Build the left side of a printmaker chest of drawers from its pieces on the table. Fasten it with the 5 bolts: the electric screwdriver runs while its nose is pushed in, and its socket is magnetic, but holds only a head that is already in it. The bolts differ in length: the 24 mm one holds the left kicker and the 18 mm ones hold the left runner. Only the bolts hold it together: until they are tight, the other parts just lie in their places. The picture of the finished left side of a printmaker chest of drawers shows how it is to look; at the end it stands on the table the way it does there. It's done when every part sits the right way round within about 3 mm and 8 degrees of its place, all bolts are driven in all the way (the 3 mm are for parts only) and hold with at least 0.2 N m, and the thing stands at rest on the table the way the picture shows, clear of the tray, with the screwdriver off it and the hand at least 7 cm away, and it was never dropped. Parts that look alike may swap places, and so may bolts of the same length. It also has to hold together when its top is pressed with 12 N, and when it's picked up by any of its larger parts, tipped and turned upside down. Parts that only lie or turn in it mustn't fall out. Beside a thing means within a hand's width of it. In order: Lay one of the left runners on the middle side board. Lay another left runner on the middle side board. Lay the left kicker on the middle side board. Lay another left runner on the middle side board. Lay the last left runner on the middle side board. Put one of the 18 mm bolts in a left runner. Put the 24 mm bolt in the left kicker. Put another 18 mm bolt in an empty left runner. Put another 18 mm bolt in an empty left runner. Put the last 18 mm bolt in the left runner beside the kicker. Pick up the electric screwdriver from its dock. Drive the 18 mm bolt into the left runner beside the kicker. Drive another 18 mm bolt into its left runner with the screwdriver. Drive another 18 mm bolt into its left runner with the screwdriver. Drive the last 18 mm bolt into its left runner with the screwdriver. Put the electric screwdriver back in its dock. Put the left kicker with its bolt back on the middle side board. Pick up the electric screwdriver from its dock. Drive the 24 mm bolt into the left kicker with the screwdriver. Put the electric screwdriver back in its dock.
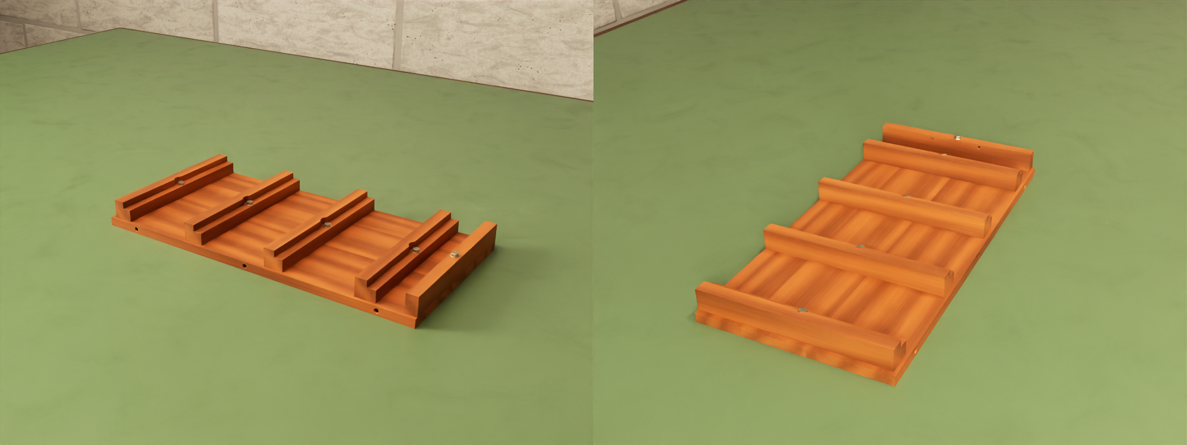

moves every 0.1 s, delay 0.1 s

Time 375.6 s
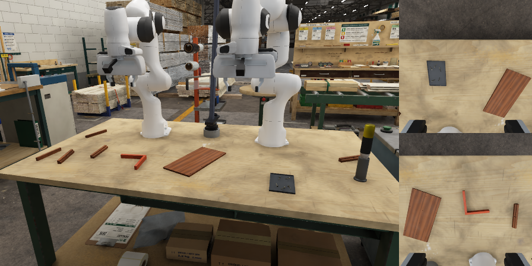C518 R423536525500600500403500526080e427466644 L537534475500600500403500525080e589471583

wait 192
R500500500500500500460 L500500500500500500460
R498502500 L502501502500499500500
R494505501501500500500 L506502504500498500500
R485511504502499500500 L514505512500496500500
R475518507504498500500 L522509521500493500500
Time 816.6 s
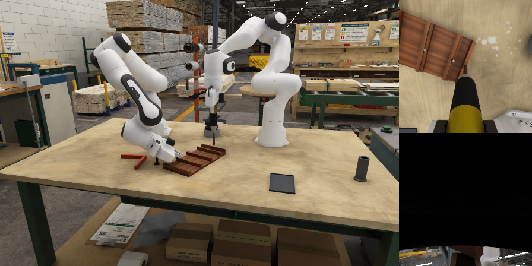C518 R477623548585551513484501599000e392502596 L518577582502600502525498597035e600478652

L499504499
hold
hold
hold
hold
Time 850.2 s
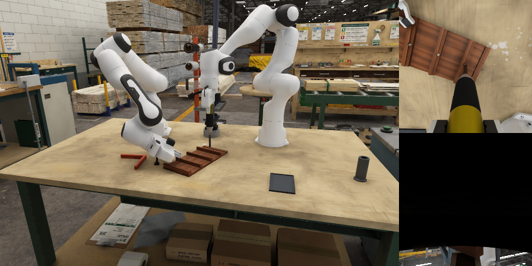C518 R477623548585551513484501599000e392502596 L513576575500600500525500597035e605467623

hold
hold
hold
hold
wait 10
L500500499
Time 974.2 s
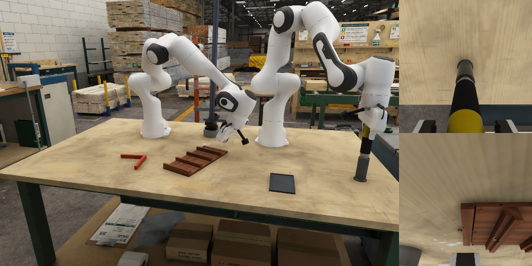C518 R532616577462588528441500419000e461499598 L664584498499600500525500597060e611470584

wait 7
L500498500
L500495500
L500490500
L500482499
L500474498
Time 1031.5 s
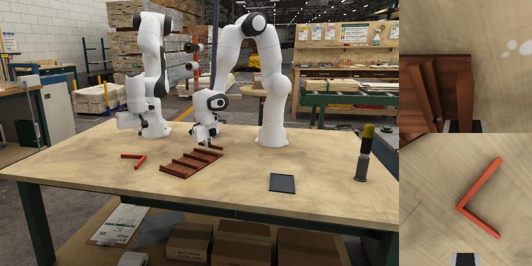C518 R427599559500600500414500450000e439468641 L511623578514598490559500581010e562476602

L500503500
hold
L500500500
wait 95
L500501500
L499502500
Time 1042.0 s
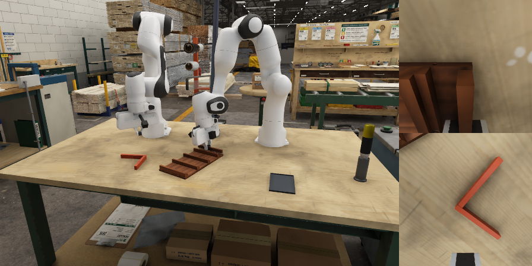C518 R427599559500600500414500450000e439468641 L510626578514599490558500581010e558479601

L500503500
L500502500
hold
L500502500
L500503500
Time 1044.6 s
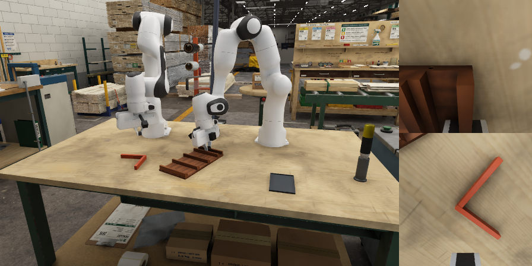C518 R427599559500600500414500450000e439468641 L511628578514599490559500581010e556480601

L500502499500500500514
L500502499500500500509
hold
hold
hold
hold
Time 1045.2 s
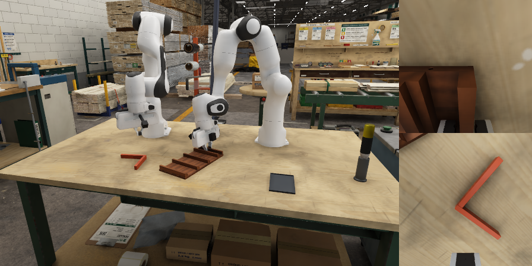C518 R427599559500600500414500450000e439468641 L511628578514598490559500581019e556480601

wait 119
R504501500500499499500 L499498500
R509501500500497498500 L499496500
R521503501499493495500 L500490500
R534505502498489491500 L501484501500500500540
R545508504497485488500 L502479496500500500540
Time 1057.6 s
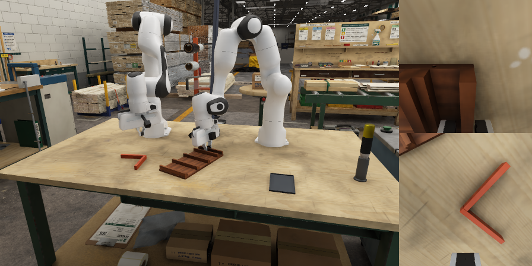C518 R434600559505600499418504444000e437468640 L511625578514599490558500581019e560477601

R550509506497483487500 L503478489500500500540
R554510509496483487500 L506479476500500500534
R554509509495484487500 L508479465501500501500
R553508513494484487500 L513481456
R552507516493484486500 L516484454501500501500
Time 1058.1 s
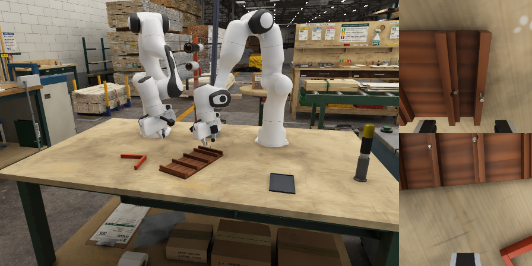C518 R461605562529596497441515421000e434469634 L513614566513599491559500581060e572472598

R551507520492484486500e492505480 L518486453
R550508523492484487500 L520487453
R546507524492485488500 L520488458500499501500
R541506523492487488500e488512469 L520489464
R537506523492488489500e505509481 L521489467500500501500
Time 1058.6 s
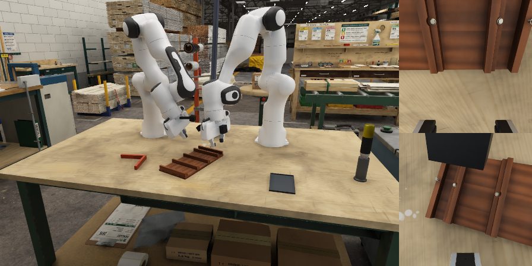C518 R487609573551586494469512406000e428473620 L523607543511599492559500581060e579470593

R536508524491488489500 L527489466
R533511524491489489500 L534488465
R523514518494492492500 L538489466500499501500
R512514510496495495500 L539490468
R503511503 L541488470501500500500
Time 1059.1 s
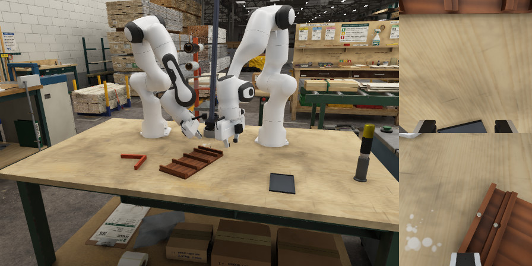C518 R502613584565576493488501401000e434477614 L537602527509599493559500581060e586469592

R500506500 L543487472501500500500
L546487475
L548488479500499500500
R499500500 L549488483500499501500e527498506
L549489485
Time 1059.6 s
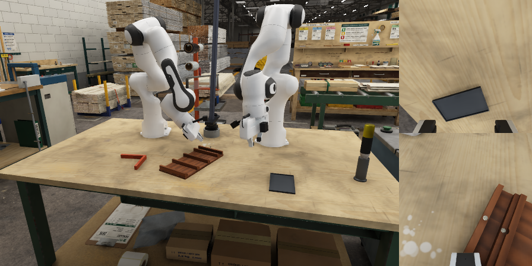C518 R503616585566575493489500401000e434479611 L563594511508600494559500581060e600467593

L548488487
L548487488501500500500
L550486490
L551487494
L551487497500499501500
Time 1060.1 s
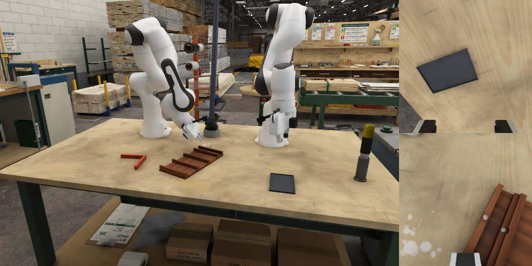C518 R503616585566575493489500401000e434479611 L587589505507600495559500581060e610467597

L549487499501499501500e524503517
L549485501
L548484502501500500500
L549484505501500501500
L549484507
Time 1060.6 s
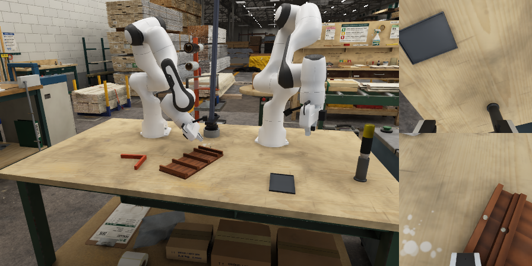C518 R503616585566575493489500401000e434479611 L616580505505600497559500581060e624469609

L548483507501499501500
L547482506
L548481503501500501500
L549480498501500501500
L547481490501500501500
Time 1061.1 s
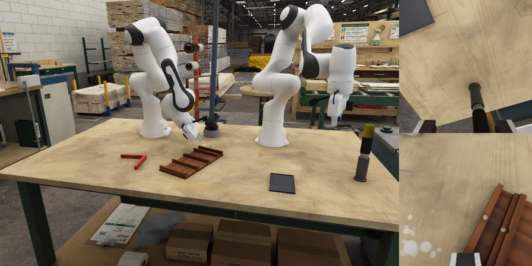C518 R503616585566575493489500401000e434479611 L639572508502600498559500581060e630471617

L544483484501500501500
L539485480e497497474
L534487481501499500500
L523490486
L513494492
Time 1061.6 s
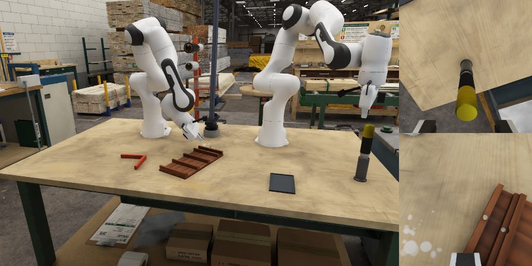C518 R503616585566575493489500401000e434479611 L661563500500600500559500581060e629471608

L505498496
hold
hold
hold
hold
L500500500
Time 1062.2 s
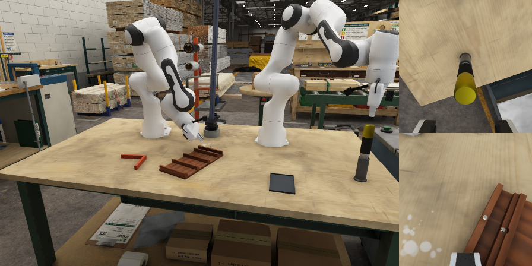C518 R503616585566575493489500401000e434479611 L664562498500600500559500581060e627470605

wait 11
L500503500
L499507500
L499512500
L499516500
L499521501
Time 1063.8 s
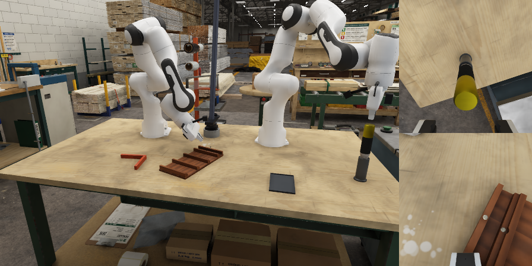C518 R503616585566575493489500401000e434479611 L664565498500600500559500581060e627470603

L499524501
L500524500
L500523500
L501521500
L501518500
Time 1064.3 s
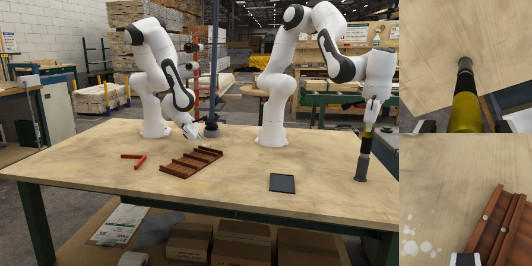C518 R503616585566575493489500401000e434479611 L664579498500600500559500581060e628471596

L500513500
L500509500
L500505500
L500503501
hold
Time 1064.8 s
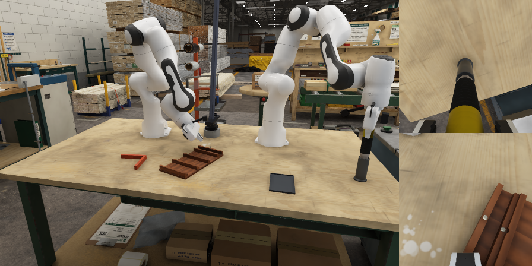C518 R503616585566575493489500401000e434479611 L664583498500600500558500581060e632473596

L500500500
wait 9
L500500500500500500492
hold
hold
L500500500500500500492
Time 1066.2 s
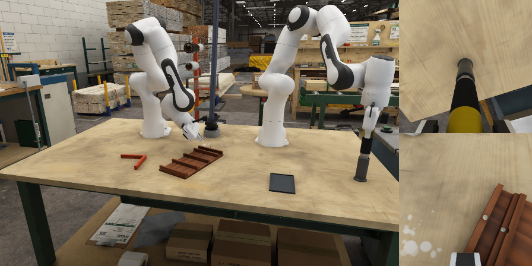C518 R503616585566575493489500401000e434479611 L664583498500600500559500581052e632473596

L500500500500500500492
L500500500500500500492
L500500500500500500492
L500500500500500500492
L500500500500500500492
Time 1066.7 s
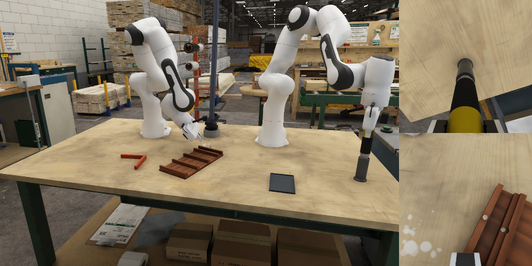C518 R503616585566575493489500401000e434479611 L664583498500600500559500581035e632473596

hold
L500500500500500500492
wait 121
R501503500 L500498500
R501506500 L499494500
R501509500 L499488500
R500511501500499499500 L500482499
R500511501 L501476499e481493502
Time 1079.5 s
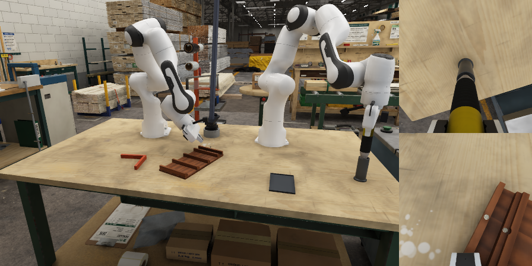C518 R503619585566574493490500401000e435481607 L664580498500600500559500581035e628471597

R500508501 L502473498
R500505499 L502473498
R499503499 L502474499
R500502499 L500474500
L500472500
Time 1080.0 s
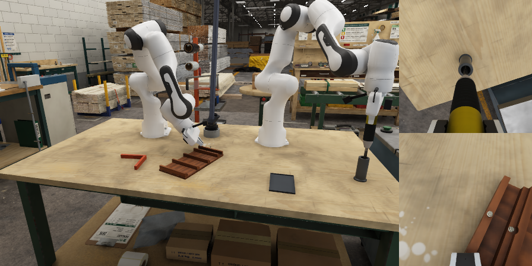C518 R503623585567574493490500400000e435483604 L664568498500600500559500581035e623470599

R501501500 L499472500
R501501499 L498473500
R500502499 L493478503
R500503499 L486484507500499501500
R499504500 L473492513500498501500
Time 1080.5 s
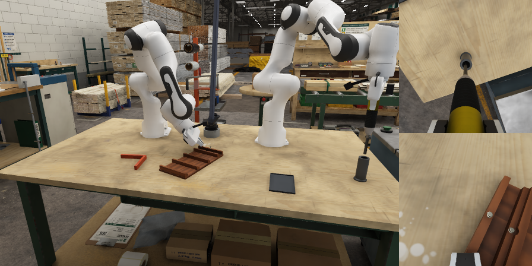C518 R503623585567574493490500400000e435484604 L662555499500600500558500581035e628470610

L461499517500498500500
R499505500 L453503516500497500500
L450505514500497501500
L449505507500497501500
L448504501501496501500
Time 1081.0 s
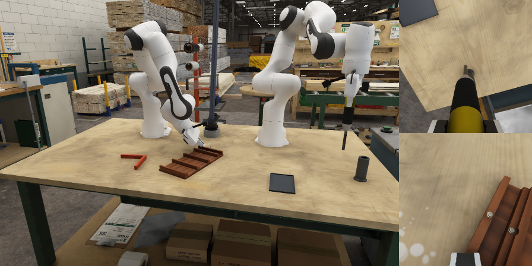C518 R503623585567574493490500400000e435484604 L640555507500600499554500584035e630472623

L447503495501496501500
L447503493500497500500
L448503493500497500500
L447504495500497501500
L447505497500497501500
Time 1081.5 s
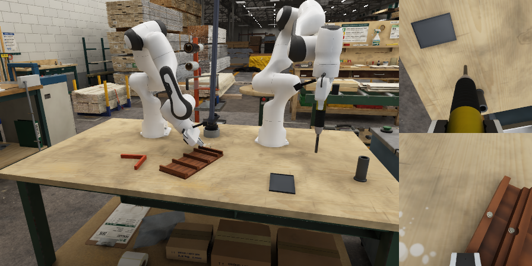C518 R503623585567574493490500400000e435484604 L615557505500600500548500588035e626471619

L446506500500498500500
L446505502500498500500
L446504504500498501500
L447504508500498501500
L448505511500498500500
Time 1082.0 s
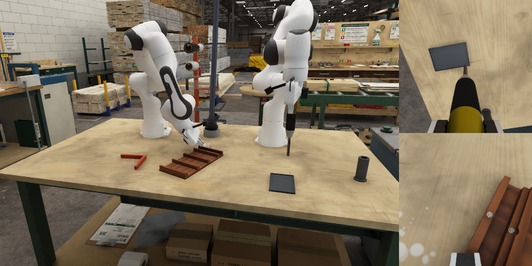C518 R503623585567574493490500400000e435484604 L584560506500600500543500590035e620468612

L448503513500498500500
L448501514500498501500
L450501517500498501500e494499493
L452504521
L456503524500498500500
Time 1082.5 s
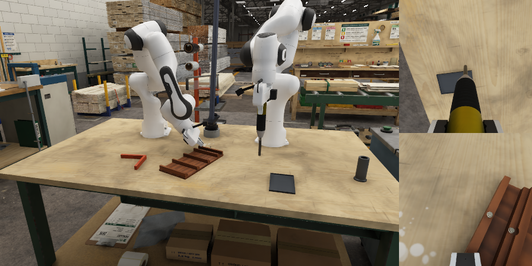C518 R503623585567574493490500400000e435484604 L557563514500600500539500592035e615467609

L460501527500498501500
L461501528500498501500
L460503530
L461503534501498500500
L463500538
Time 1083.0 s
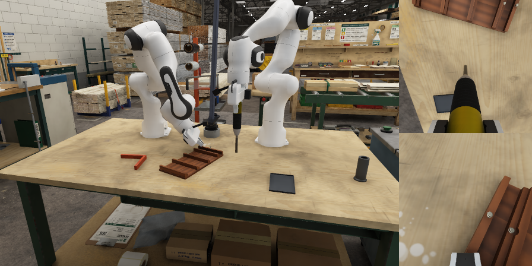C518 R503623585567574493490500400000e435484604 L538564528500600500536500593035e612467609

L466500542500498501500
L469502544500497500500
L473504546500497500500
L477504548501498500500
L482503549501498501500
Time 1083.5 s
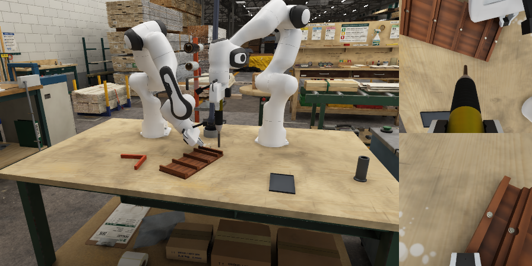C518 R503623585567574493490500400000e435484604 L520566553500600500530500595035e612467613

L485504548501497501500
L488506543500497501500
L492509536500498500500
L495512522
L497514510
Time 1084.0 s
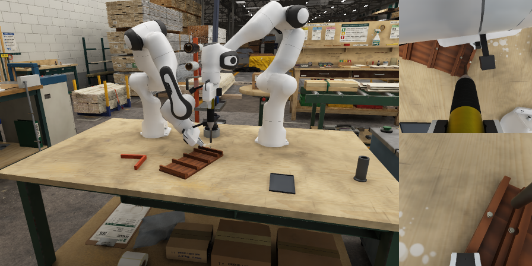C518 R503623585567574493490500400000e435484604 L514570575500600500526500597035e613467615

L499511502
L500506500
hold
hold
hold
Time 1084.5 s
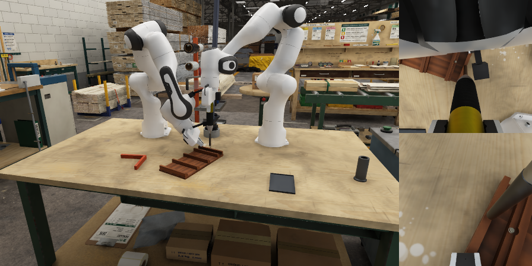C518 R503623585567574493490500400000e435484604 L513575576500600500526500597035e611467614

hold
hold
hold
hold
hold
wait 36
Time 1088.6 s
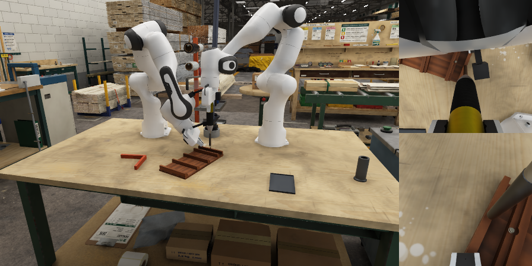C518 R503623585567574493490500400000e435484604 L513575576499600500526500597035e611467614

hold
hold
hold
hold
hold
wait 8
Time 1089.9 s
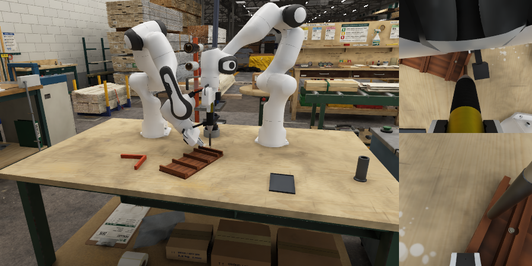C518 R503623585567574493490500400000e435484604 L513575576499600500526500597035e611467614

hold
hold
hold
hold
hold
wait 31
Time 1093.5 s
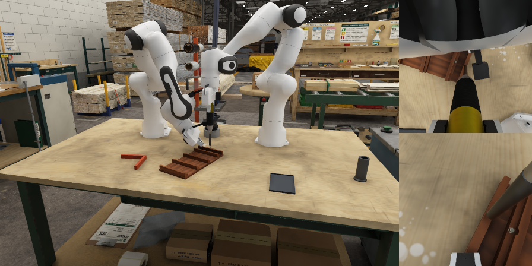C518 R503623585567574493490500400000e435484604 L513575576499600500526500597035e611467614

hold
hold
hold
hold
hold
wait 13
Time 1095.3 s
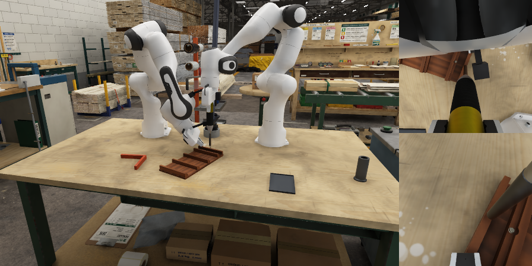C518 R503623585567574493490500400000e435484604 L513575576499600500526500597035e611467614

hold
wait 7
L500500500
L501501500
L501502500
L501502499
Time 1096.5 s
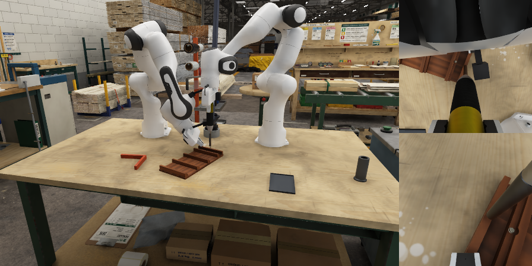C518 R503623585567574493490500400000e435484604 L513575576500600500526500597035e610467614

L500503499
L500503500
hold
L501501500
L500501499
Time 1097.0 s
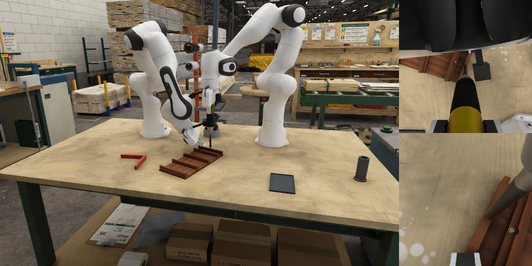C518 R503623585567574493490500400000e435484604 L513577576500600500526500597035e610466614

L500501498
L501501498
L503502499
L503502502
L501502503
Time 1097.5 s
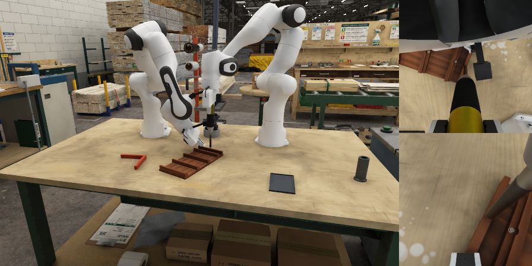C518 R503623585567574493490500400000e435484604 L514577576499600501526499597035e610467614

L499501503
L497501502
L497501500
L497501498
L499501497
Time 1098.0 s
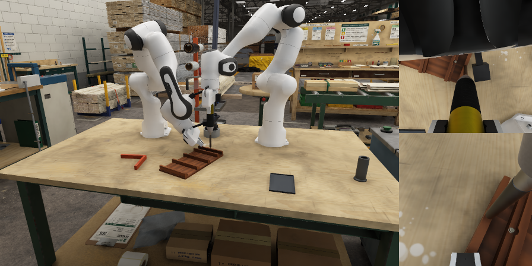C518 R503623585567574493490500400000e435484604 L513577576500600500526500597035e609466614

L500501497
L501501499
L501500501
hold
hold
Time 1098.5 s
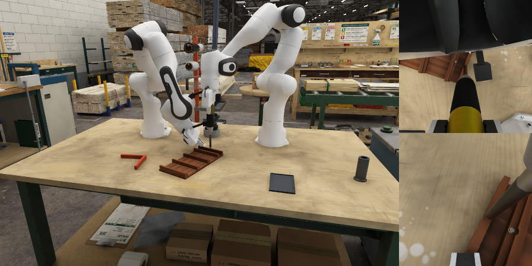C518 R503623585567574493490500400000e435484604 L513577576500600500526500597035e609466614

L500501500
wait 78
L500502500
L500503500
L500504500
L500504500
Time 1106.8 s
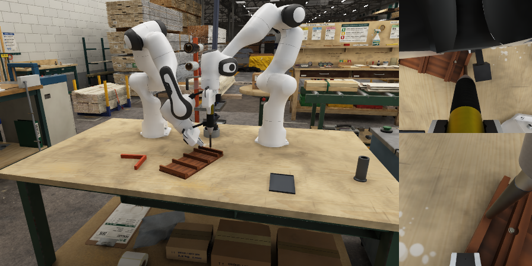C518 R503623585567574493490500400000e435484604 L513577576500600500526500597035e609466614

hold
L500504500
hold
L500504500
hold
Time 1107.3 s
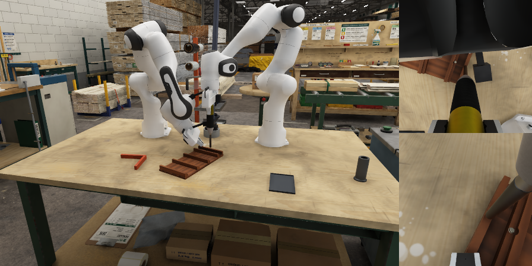C518 R503623585567574493490500400000e435484604 L513578576500600500526500597035e608466613

L501504500
hold
L500504500
L500504500
R501500500500500500514 L500499500
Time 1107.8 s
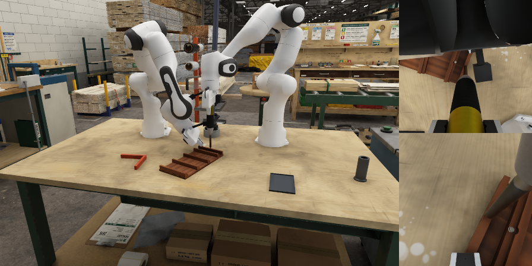C518 R503623585567574493490500400000e435484604 L513578576500600500526500597035e608466613

R501500500500500500505
hold
hold
hold
hold
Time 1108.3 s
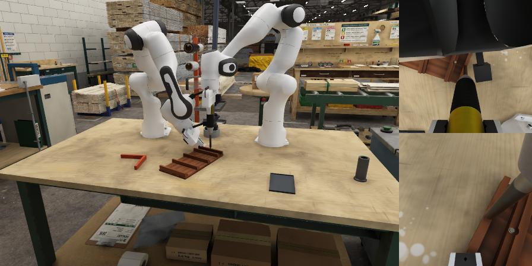C518 R503623585567574493490500400000e435484604 L513577576500600500526500597035e609466614

hold
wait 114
R500500500
R500498500
R500496499
R498494497
